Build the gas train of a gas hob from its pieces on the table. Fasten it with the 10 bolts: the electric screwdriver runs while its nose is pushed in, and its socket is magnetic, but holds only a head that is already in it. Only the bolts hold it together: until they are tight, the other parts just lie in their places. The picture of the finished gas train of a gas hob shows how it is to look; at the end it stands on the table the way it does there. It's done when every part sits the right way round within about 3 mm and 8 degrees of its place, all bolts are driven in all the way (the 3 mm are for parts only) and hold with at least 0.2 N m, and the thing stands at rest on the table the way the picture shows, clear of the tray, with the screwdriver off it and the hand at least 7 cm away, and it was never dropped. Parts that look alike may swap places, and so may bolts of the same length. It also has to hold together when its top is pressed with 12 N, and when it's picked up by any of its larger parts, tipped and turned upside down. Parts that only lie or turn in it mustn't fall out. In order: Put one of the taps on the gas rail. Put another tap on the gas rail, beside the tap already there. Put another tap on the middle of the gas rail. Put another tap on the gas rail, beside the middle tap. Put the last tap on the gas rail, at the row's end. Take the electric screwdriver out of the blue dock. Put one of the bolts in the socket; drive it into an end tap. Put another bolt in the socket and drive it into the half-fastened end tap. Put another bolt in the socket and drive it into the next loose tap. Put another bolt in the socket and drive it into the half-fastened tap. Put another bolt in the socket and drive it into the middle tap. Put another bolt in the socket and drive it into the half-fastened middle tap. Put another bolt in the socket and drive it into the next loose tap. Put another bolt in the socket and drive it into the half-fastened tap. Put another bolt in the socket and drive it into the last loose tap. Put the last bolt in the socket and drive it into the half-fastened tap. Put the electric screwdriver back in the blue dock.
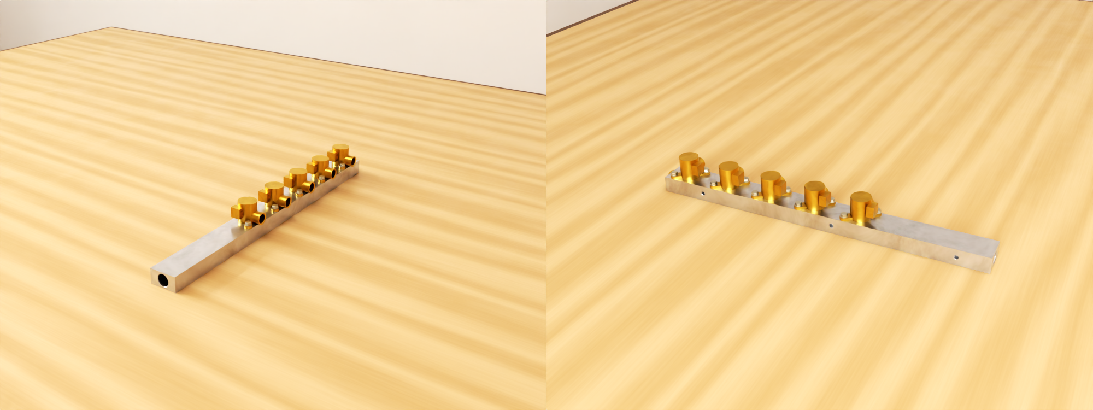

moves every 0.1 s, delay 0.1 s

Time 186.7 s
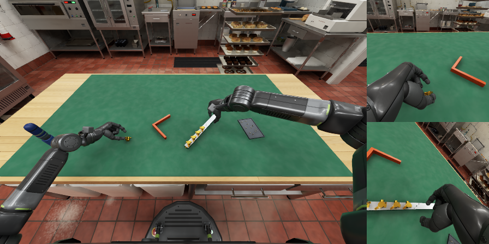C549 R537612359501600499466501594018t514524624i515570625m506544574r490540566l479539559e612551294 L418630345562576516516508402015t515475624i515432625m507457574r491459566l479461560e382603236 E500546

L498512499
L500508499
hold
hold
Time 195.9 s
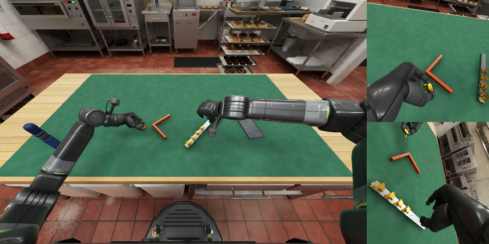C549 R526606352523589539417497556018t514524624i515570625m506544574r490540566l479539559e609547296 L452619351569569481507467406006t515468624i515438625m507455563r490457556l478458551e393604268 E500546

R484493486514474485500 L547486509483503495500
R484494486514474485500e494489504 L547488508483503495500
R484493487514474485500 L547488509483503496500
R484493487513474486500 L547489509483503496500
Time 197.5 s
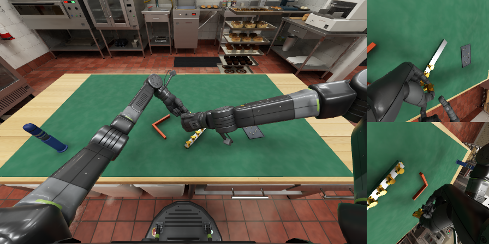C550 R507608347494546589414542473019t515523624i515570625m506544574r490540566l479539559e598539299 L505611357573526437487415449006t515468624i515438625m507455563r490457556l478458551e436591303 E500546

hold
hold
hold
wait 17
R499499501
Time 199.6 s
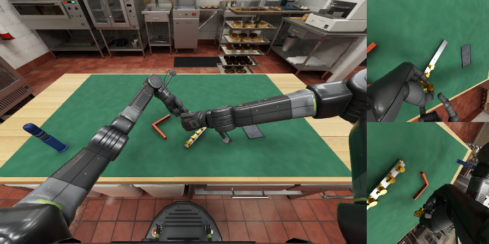C550 R507609349494546588413542473019t515523624i515570625m506544574r490540566l479539559e597540300 L505611357573527437487415449006t515468624i515438625m507455563r490457556l478458551e436591303 E500546

R499500503
R499502507
R500504510 Lt502491498
R500505512
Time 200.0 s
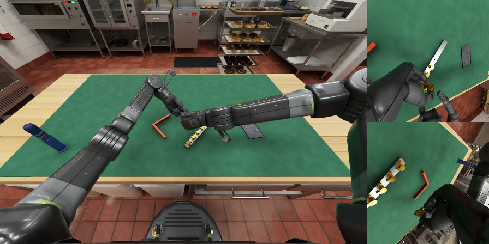C550 R506610352494546589414542473019t515523624i515570625m506544574r490540566l479539559e596540300 L505611357573527437487415449006t515468624i515438625m507455563r490457556l478458551e436591303 E500546

R499505510
R498504507
R499502504 Lt500492498
R499500501
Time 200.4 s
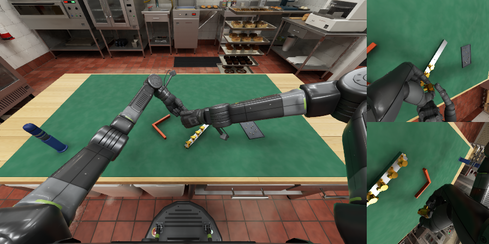C550 R506612355495546588413542473019t515523624i515570625m506544574r490540566l479539559e595541301 L505611357573527437487415449006t516468625i515438625m507455563r490457556l478458551e436591303 E500546

hold
hold
Rt500504500i500496500
hold
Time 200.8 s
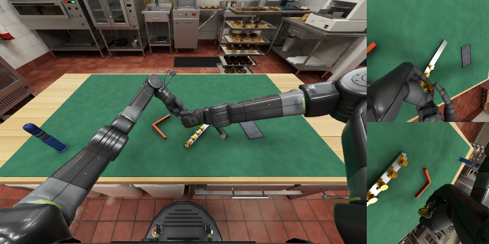C550 R506612355494546588413542473018t515524624i515569625m506544574r490540566l479539559e594541301 L505611357573527437487415449006t516468625i515438625m507455563r490457556l478458551e436591303 E500546

Rt500504500i500496500
Rt500504500i500496500
Ri500496500
Rt499499500i500498500
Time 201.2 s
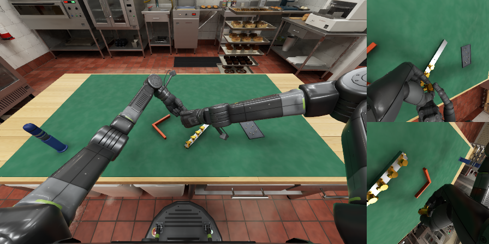C550 R506612355494546588413542473012t515527624i515565625m506544574r490540566l479539559e594541301 L505611357573527437487415449006t515468625i515438625m507455563r490457556l478458551e436591303 E500546

Rt500503499i501497499m500500499r500500499
Rt500508498i501493498m500500497r500500497l500501498
Rt501509498i501493498l501500497
Rt501509498i501493498m500500497r500500497l501501497
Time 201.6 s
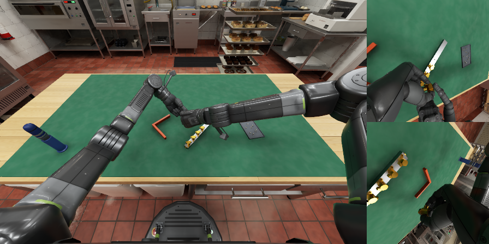C550 R506612355494546588413542473011t515528624i515564625m506544572r490540564l479539557e594541301 L505611357573527437487415449006t515468625i515438625m507455563r490457556l478458551e436591303 E500546

Rm500500497r500500497l501501498
Ri501493498m500500497r500500497l500500498
Rm500500497r500500497l500500498
Rm500500497r500500497l500500498
Rm500500497l500501498
Rm500500497r500501498l500501498 Lt501493498i501507498
Rm500500497r500501498 Lt500497499i500503499
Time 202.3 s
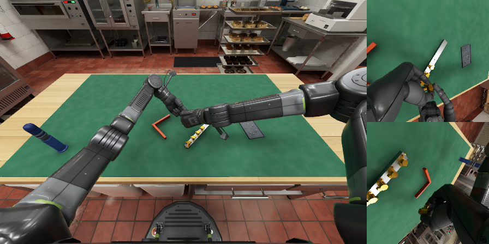C550 R506612355494546588413542473011t515528624i515564625m506544565r490541558l479540552e594541301 L505611357573527437487415449006t515468625i515438625m507455563r490457556l478458551e436591303 E500546

Rl500501499 Lt500501500i500499500
Rm500501498r499501499 Lt500501500i500499500
Lt500502500i500498500
Rr500501499l500501499 Lt500502500i500498500
Rr500501499 Lt500504500i500497500
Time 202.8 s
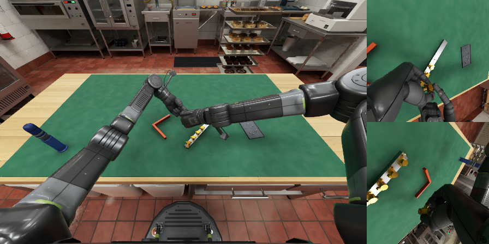C550 R506612355494546588413542473011t516529624i515564625m506545563r490541557l479541551e594541301 L505611357573527437487415449009t515470625i515436625m507455563r490457556l478458551e436591303 E500546

Lt500504500m500501503r500501502l500501501
Rr500501499 Li500499500m500501506r500500504l501503503
Lt500501500m499502507r500501504l501502505
Lm499500506r501503505
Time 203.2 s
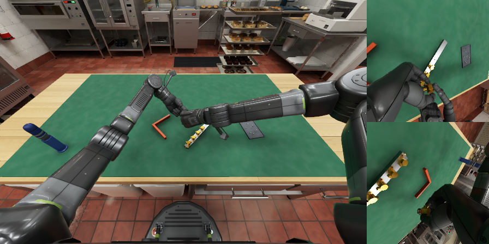C550 R506612355494546588413542473011t516529624i515564625m506545563r490542556l479542551e594541301 L505611357573527437487415449014t515474625i515433625m507457567r490457559l479461553e436591303 E500546

Lm499500505r500503504l500500502
Lm500499504r500501504l500499503
L499499500r500500502l500500504
Ri501492498 L498498501r500500502l500500503
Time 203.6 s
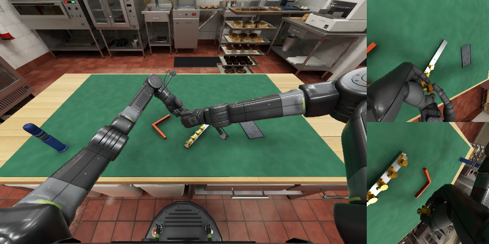C550 R506612355494546588413542473011t516529624i515564625m506545563r490543556l479542551e594541301 L505611357573527437487415449014t515474625i515433625m506457573r490460564l479461557e436591303 E500546

L495497503r500500502
L492496505
L489495509
L486493512
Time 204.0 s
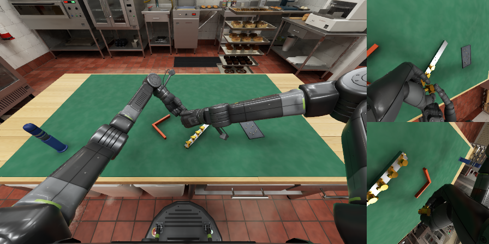C550 R506612355494546588413542473011t516529624i515564625m506545563r490543556l479542551e594541301 L503611359573527437487415449014t515474625i515433625m506457574r490460566l478461559e436589304 E500546

R502501501500503501500 L486493512
R504503502498506503500 L487494510
R508506504495512505500 L489495507
R512507506493517507500 L492495505
